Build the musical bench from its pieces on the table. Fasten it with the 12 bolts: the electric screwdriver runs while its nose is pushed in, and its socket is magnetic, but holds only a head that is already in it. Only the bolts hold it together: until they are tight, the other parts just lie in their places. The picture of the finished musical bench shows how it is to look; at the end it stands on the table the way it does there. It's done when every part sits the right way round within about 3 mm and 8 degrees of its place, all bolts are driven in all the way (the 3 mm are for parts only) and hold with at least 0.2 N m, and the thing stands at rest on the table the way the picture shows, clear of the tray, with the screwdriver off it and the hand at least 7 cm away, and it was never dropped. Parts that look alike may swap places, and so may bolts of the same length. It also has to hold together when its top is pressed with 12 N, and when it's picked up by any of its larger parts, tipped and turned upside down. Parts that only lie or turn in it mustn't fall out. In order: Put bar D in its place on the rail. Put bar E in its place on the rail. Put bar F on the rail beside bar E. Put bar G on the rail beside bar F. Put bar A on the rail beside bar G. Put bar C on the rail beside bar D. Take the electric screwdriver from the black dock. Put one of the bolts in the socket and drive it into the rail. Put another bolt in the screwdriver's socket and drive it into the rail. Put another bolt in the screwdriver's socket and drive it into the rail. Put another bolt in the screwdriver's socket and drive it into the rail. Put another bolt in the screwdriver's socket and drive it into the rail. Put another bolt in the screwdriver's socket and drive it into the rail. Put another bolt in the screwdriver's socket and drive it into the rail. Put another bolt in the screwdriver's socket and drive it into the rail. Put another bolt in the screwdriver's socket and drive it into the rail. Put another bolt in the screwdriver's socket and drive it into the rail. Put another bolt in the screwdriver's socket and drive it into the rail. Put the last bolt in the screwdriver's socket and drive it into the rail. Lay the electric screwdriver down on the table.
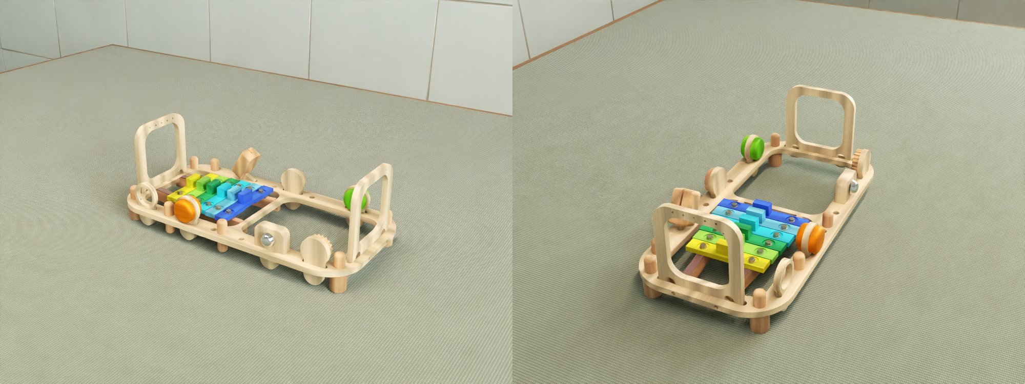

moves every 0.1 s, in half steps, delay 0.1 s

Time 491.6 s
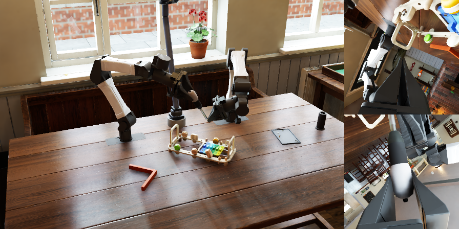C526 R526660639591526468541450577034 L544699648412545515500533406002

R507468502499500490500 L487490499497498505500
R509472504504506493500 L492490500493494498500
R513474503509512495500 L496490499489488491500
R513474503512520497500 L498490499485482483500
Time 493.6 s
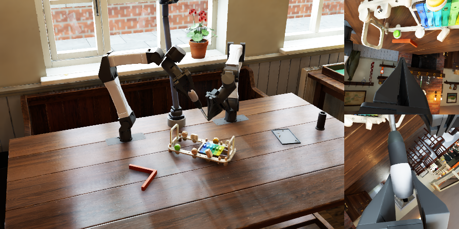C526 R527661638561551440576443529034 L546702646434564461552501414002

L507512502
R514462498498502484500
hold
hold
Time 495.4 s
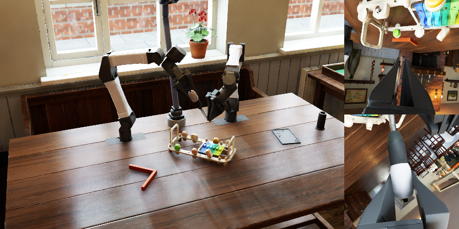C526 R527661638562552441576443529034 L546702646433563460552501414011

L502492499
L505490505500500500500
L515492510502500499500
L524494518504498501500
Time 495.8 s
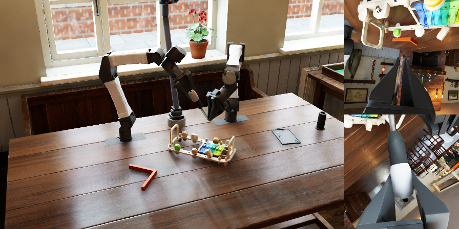C526 R527661638562552441576442530034 L547702647433563461551501414011

R512460492498502484500 L536496519507490502500
R509456489496502487500 L546498516514480504500
R517452485493496491500 L556506507522466504500
R528448482489488497500 L565516501533454505500
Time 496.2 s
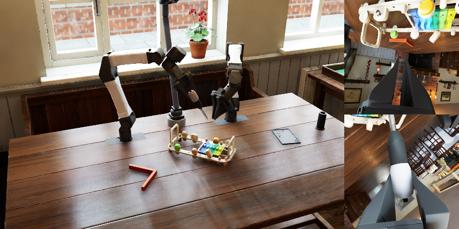C526 R527661637561553441577445531034 L555702649436565458560508420011

R547454475485476504500 L569516495538442508500
R564464470481464514500 L571514495540436510500
R581478461477454521500 L567514494540434510500
R590490456473446524500 L565514494538432510500
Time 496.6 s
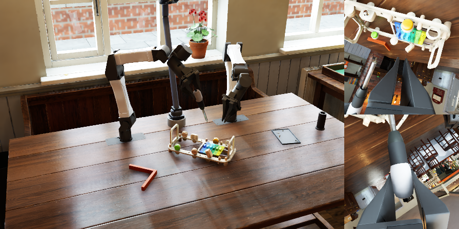C526 R535661633564558450577460550034 L566705648449572453583526451011

R591502448472442525500 L563516495539432512500
R590508442471440523500 L564516499537430513500
R581516440471444516500 L565516501535430513500
R573522440472450512500 L565514503533430514500
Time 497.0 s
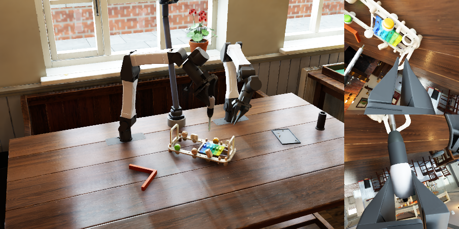C526 R548667625567565465559483579034 L577707648464580452592539496011

R556530449479462506500 L566514505533430514500
R544534457484472500500 L566512505531428514500
R529520469488484495500 L566512507531428514500
R519504478 L565512509529428515500
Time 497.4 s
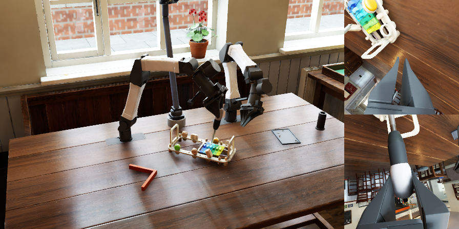C526 R554678619567569473543494590034 L588710649477586455580543541011

R512490484492498488500 L567512510529428515500
R511486489 L568514512527428513500
R510478491 L571514516527426513500
L567514519525428514500
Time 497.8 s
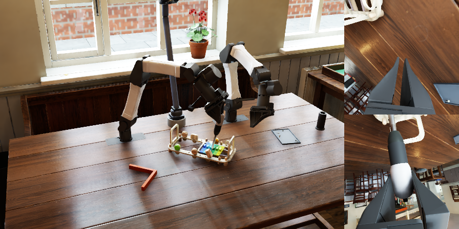C526 R555682618567570473543494590034 L599712651488592462550539577011

L568512521525426514500
L566510521524426512500
L569510524524426512500
L570512526522426511500
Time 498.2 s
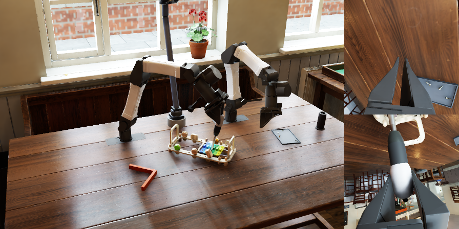C526 R554682618566570473543494590034 L610714655495596472508528596011

L569514531522426511500
L567514533522426511500
L551510525515446508500
L531506514509470504500
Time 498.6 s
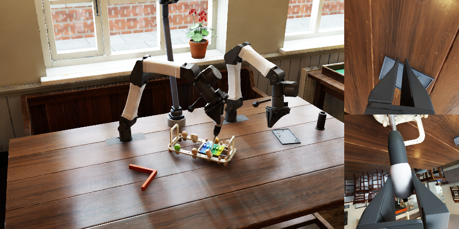C526 R554682618566570473543494590034 L621716660498598482466516593011

hold
L507500502
L504500501500498500500
L509500504502492501500
L528504517507470504500
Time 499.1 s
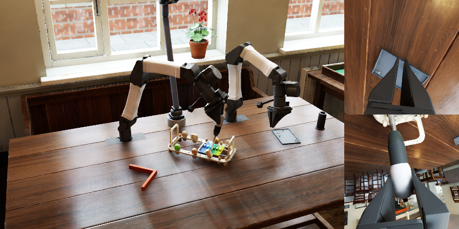C526 R554682618566570473543494590034 L622717661498599484462514591011

L546510533514448506500
L558514546519432507500
L562516551521426509500
L560518558521424509500
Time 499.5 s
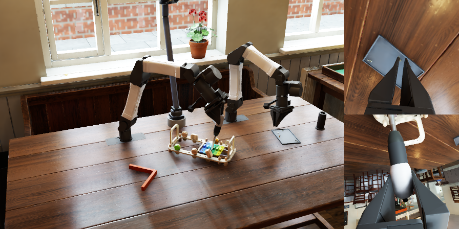C526 R554682618566570473543494590034 L629718666498600491436506577011

L559520563521426509500
L553524564521430507500
L548528559520436505500
L536532546516450504500
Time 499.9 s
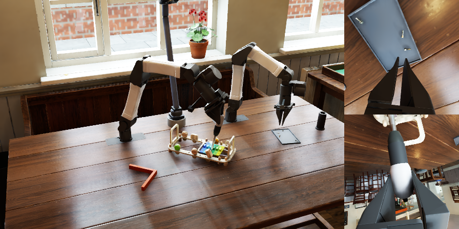C526 R554682618566570473543494590034 L638721675495600501412495547011

L526534532511464503500
L514532521506478500500
L506526513
hold
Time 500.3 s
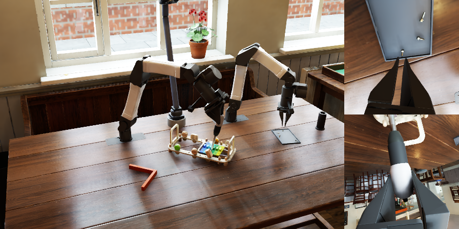C526 R554682618566570473543494590034 L643726682493600506403491524011

hold
hold
hold
hold
hold
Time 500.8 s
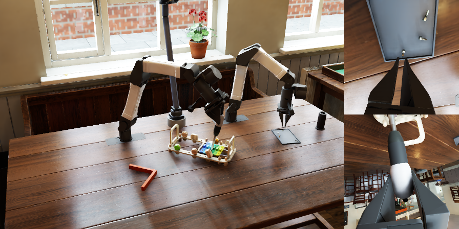C526 R554682618566570473543494590034 L643728682493600507403491522011

hold
hold
hold
hold
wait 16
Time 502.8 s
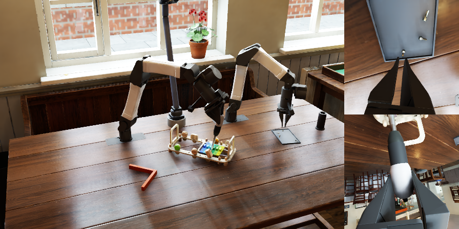C526 R554682618566570473543494590034 L643728682493599507403491522011

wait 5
L499504502501498502497
R512460492 L499504504500496500507
R512464492 L499502504500494500507
R512466490 L499502502500492500507
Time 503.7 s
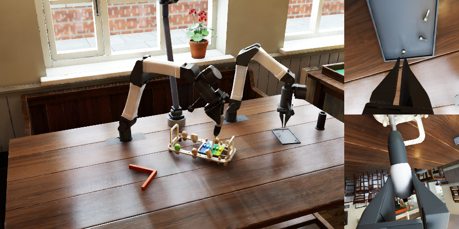C526 R554682617567570473543494590034 L643728682492599507403491521008

R512470490 L498504501500490500507
R512468490 L498512501500490500507
R514468492 L499518502500494500507
L501518502500496500507
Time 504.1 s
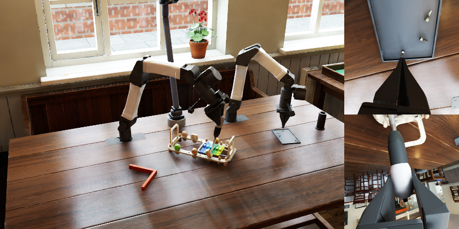C526 R555684617567570473543494590034 L642730683492599507402491517000

R514464492 L499514498500498500490
R514466492 L500510494
R512468490 L501506489500500500500
R512468490 L499502488
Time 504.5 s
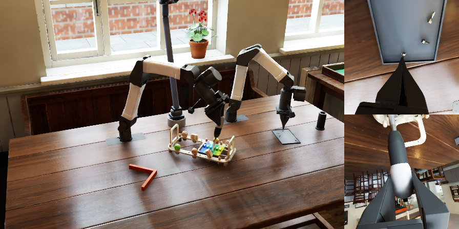C526 R555684617567569473543494590034 L643731682492599506402491516000

R512470492 L497498488
R512468492 L499488490
R512468492 L502480491499500498514
L503476495499500498510
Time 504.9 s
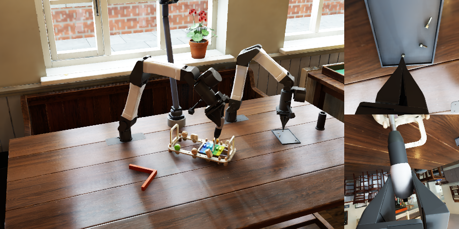C526 R555685617567569473543494590034 L642730680492599507402491517002

L501478498
hold
hold
L502494499
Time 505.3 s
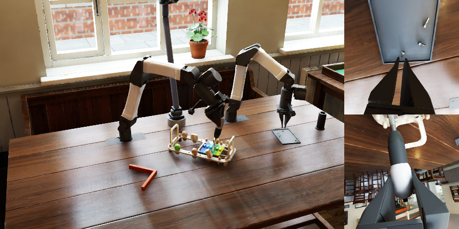C526 R555685617567569473543494590034 L642728680492599507402491517010

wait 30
R511466495492498486500 L502500499
R508466500491498484500 L501506502500500500500
R500466500491500482500 L499514504
R494462502490500478500 L497522505501500502500
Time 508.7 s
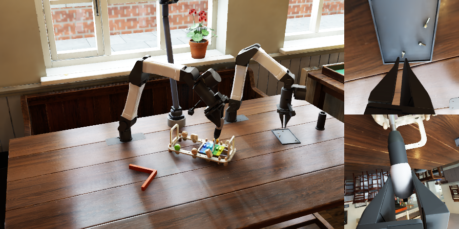C526 R554685618568568473542494591034 L642729681493600507402492517010

R489464505489502476500 L499526504
R488468510487500477500 L499524502
R485472506490502478500 L501518502
R483478505490502480500 L499512504
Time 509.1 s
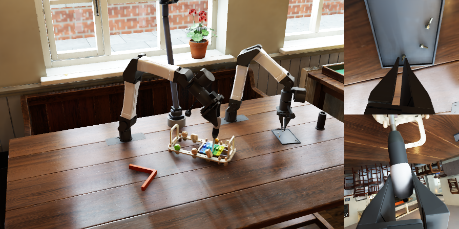C526 R552685619573562470542494590034 L642732681492599507402491516010

R483488507
R480502510495500491500 L499508502
R475522509501500502500
R470544510504500513500 L499506502501500502497
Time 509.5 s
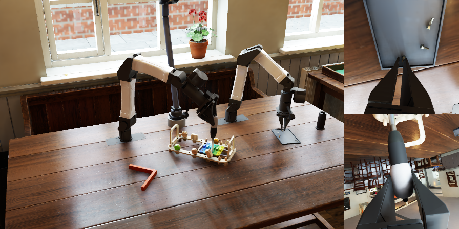C526 R548685620577556468542494590034 L642733681492599507402491516010

R463564515508500523500
R454584521513500532500
R443602526515500539500
R429620530519502547500 L497506503502500501497
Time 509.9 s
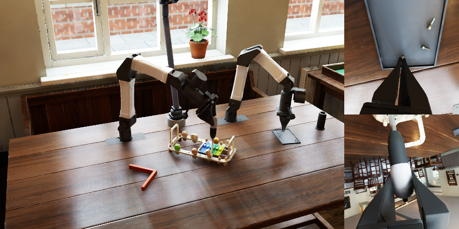C526 R548686621577556468542495591034 L643733681492599506402491516004

R423628530520502550500
R421628530521502552500
R422630532
hold
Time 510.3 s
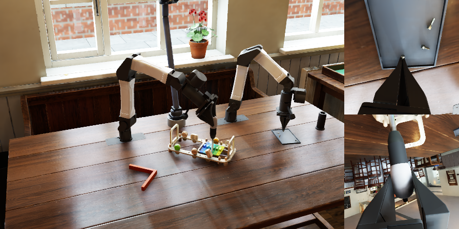C526 R548686620576556468542495590034 L643733681492599507402491516002

L497506505501500502507
hold
hold
hold
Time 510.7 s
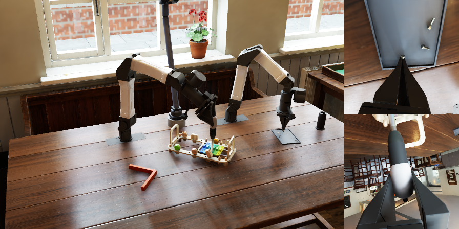C526 R548686621577555468542495590034 L643733681492600506402491516002

hold
hold
hold
R423630530
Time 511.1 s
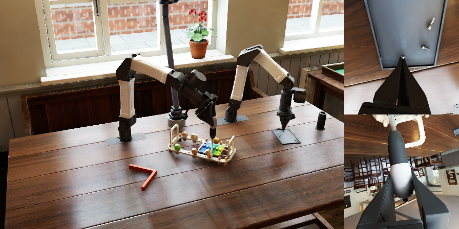C526 R548687621577555468542495590034 L643733681492600506402491516002

hold
hold
hold
hold
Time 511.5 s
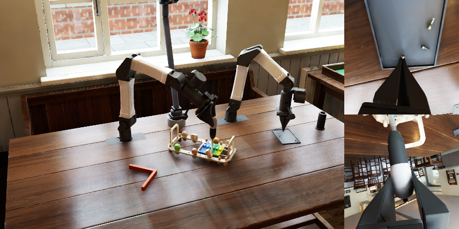C526 R548687621577555468542495590034 L643733681492600506402491516002

R425630529
hold
hold
hold
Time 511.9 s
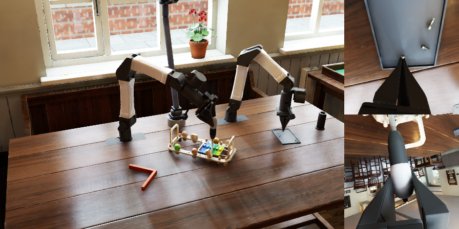C526 R548687621577556468542495590034 L643733681492600506402491516002

hold
R425630529
hold
R423628530
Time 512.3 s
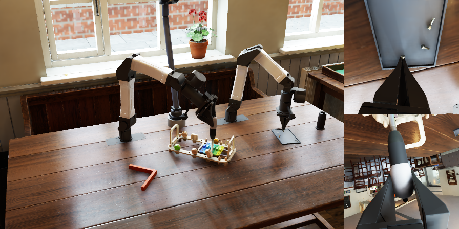C526 R548687621577556468542495590034 L643733681492600506402491516002

hold
R423628530
hold
hold
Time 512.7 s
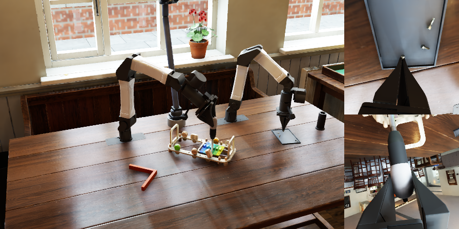C526 R548687620577556468542495591034 L643733681492600506402491516002

hold
hold
hold
hold
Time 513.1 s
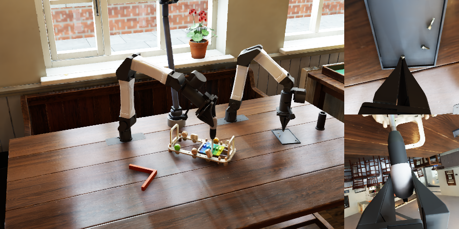C526 R548687621577556468541495591034 L643733681492600506402491516002

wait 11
R425624527523502552500 L497502505
R432614525522502548500 L499492504
R442600522518502541500 L501488504500500500500
R452584520515502533500 L502488501
R462566513511504526500
R474548509510502520500
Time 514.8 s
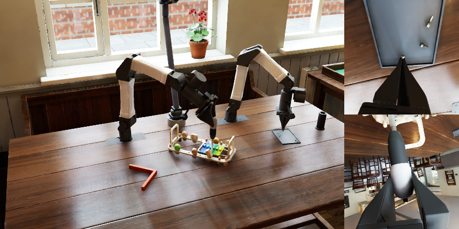C526 R548687621577555468541495591034 L642732681491599507402490516002

R483532505506502513500
R492518508501500510500
R499510511494502510500
R507508519489502511500
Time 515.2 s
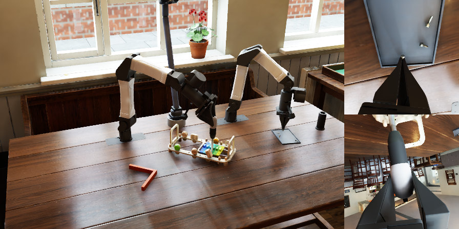C526 R548686621577554467542495591034 L642732681491599507402490516002

R511504526481502514500
R514504529479500514500
R519504532477500515500
R522502533477500513500
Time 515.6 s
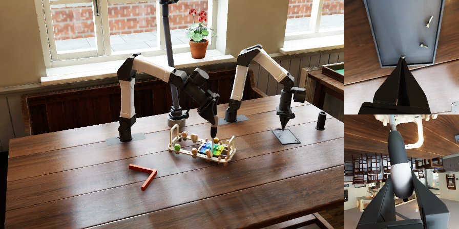C526 R550686625574555462542506590034 L642732681491599507402490516002

R522500535474500511500
R521502538474500509500
R519504538474500509500
R519506538472498510500
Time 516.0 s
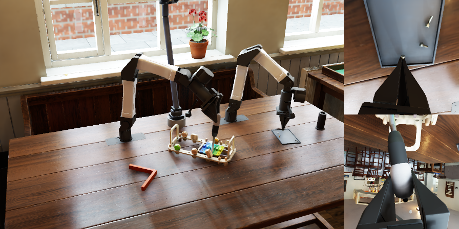C526 R554688631569554452542524587034 L642732681491599507402490516002

R518504534473498507500
R518494528476500503500
R518482520481502497500
R517468508486502494500
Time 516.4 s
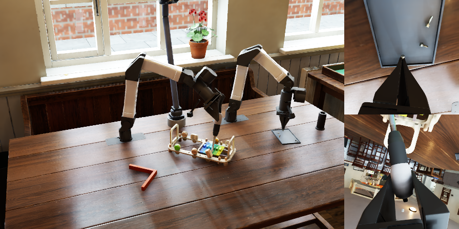C526 R556690636566551444540539583034 L642732681491599507402490516002

R516458504491502490500
R515450502494502487500
R518440505496502485500
R522424506500502484500
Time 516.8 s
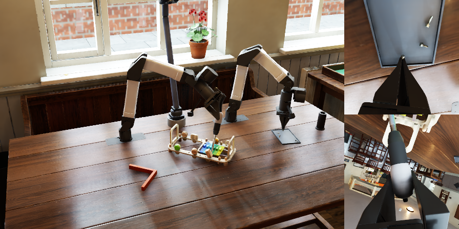C526 R556689638565550443539542582034 L642732681491599507402490516002

R526400503506504478500
R527372493513506465500
R528356490523506454500 L501486496498502499500
R527352486531508446500 L492474486495508504500
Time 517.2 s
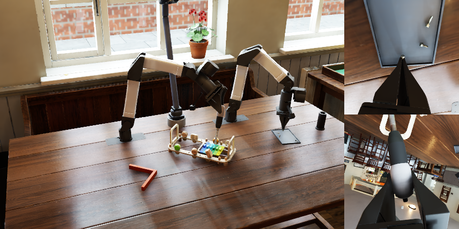C526 R560677639569548446543533584034 L642732681491599507402490516002

R524360483535508440500 L476466473490516509500
R524372483538506435500 L455460457484526519500
R520396484538504434500 L433462446478536527500
R519418484540502429500 L416464438474544532500
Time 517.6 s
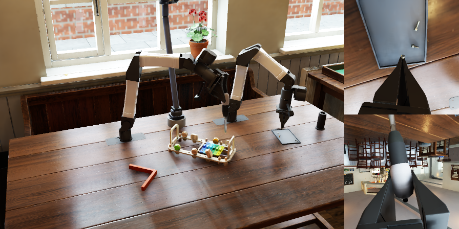C526 R563663637578542453551501586034 L637726676485599501405485527002

R511440487540500429500 L407472434468548536500
R503462487542496428500 L400478432467550538500
R499478490540494429500 L397480435463550539500
R498488492540490429500 L395478436462548542500
